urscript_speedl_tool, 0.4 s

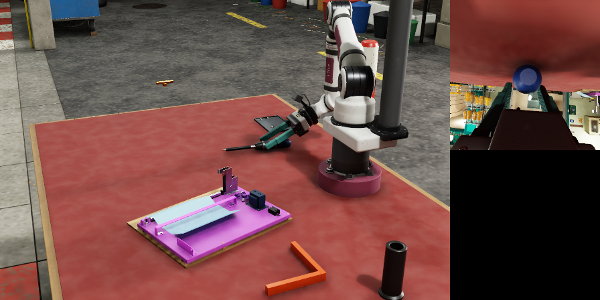R 120 669 1665, -86 47 -22, 24 0 -97, 46. Camera 1456, -1 38 92, 100 2 0

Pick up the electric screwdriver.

speedl(in_tool([0.022, -0.003, 0.012, -0.01, -0.01, 0.00]), a=5)
rq_move(122)
